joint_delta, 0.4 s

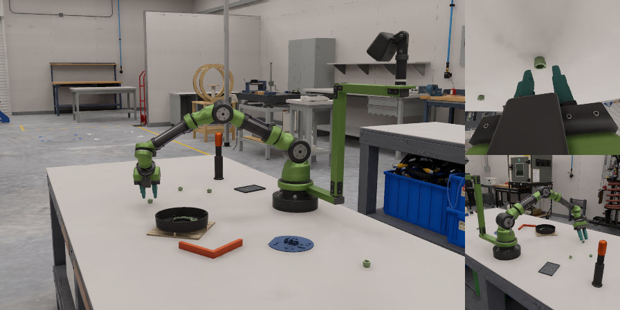R joints 11 57 -11 65 -47 74 -94, 485 -270 37, -19 -49 -85, 93 -36 0, 33. Camera 932 1552 513, -39 -90 -17, -92 40 0

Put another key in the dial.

R501505501507502487511500
